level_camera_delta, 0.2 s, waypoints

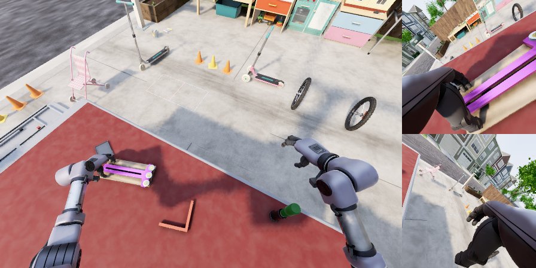R 358 601 280, 0 97 25, -35 -24 91, 72, tips 15 3 124, 24 90 126, 5 90 125, -11 40 66, -27 38 59. L -488 842 313, 0 100 0, -17 0 -99, 68, tips 15 -5 125, 24 -88 125, 5 -88 125, -15 -89 122, -36 -86 110. Base. Head 0 58. Camera 1627, 0 85 53, 100 0 0

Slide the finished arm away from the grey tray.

R500500500t500500500i500500500m500500500r500500500l500500500 L500507501500500500499t501500500i500500500r500500500l499497499 B500500500 E501500
